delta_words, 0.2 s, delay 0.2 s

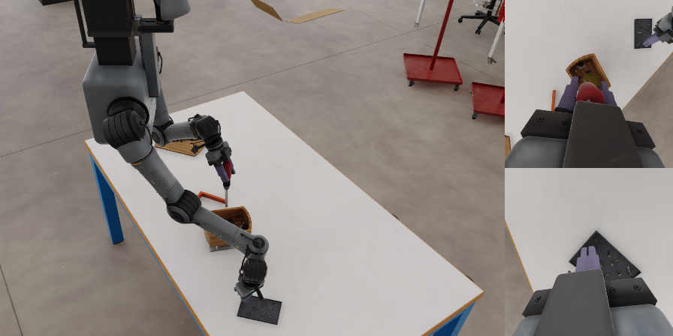R 13 1471 1032, -14 97 18, 78 0 62, 2. L -61 1196 1386, 37 91 -20, -46 -1 -89, 40. Base. Camera 2277, 2 64 77, 100 -3 0

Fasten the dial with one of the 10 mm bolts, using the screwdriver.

R left 14 up 21 away 22 tipnear 1 ccw 22 tipright 2 close 2 L up 1 close 39
